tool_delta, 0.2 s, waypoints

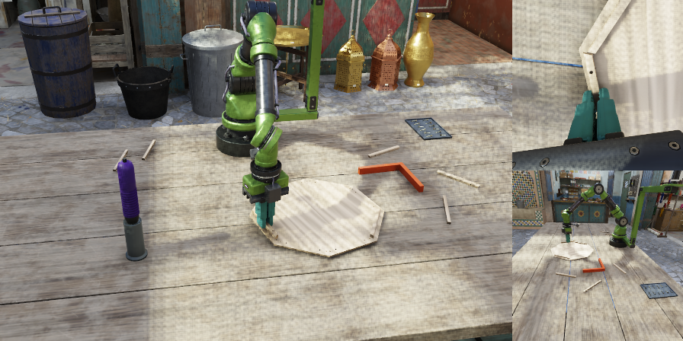R 26 735 1046, 0 100 1, 90 -1 45, 8. Camera 1527, 0 50 87, 100 -1 0

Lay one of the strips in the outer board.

R501503506500500500493
